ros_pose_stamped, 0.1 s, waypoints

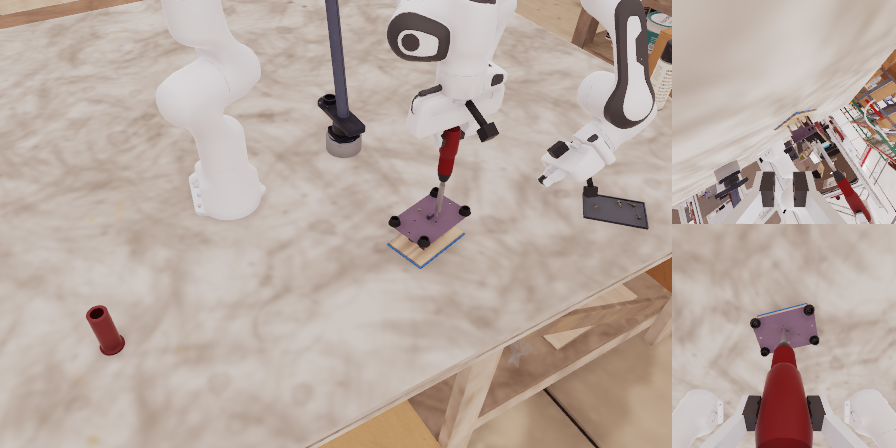R 426 -2 1063, 0 0 -100, 0 -100 0, 37. L 454 295 854, -9 -82 -56, 77 -42 49, 15. Camera 1108 -634 1705, -63 34 -70, 48 88 0
right_pose: {position: {x: 0.4256, y: -0.0018, z: 1.0630}, orientation: {x: 1.000, y: 0.000, z: 0.002, w: 0.000}}
right_gripper: {position: 0.0372}
left_pose: {position: {x: 0.4545, y: 0.2949, z: 0.8536}, orientation: {x: 0.809, y: 0.356, z: -0.236, w: 0.404}}
left_gripper: {position: 0.0145}

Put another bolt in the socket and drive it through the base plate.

right_pose: {position: {x: 0.4254, y: -0.0016, z: 1.0618}, orientation: {x: 1.000, y: -0.005, z: 0.005, w: -0.002}}
right_gripper: {position: 0.0272}
left_pose: {position: {x: 0.4617, y: 0.3065, z: 0.8497}, orientation: {x: 0.849, y: 0.312, z: -0.190, w: 0.383}}
left_gripper: {position: 0.0124}
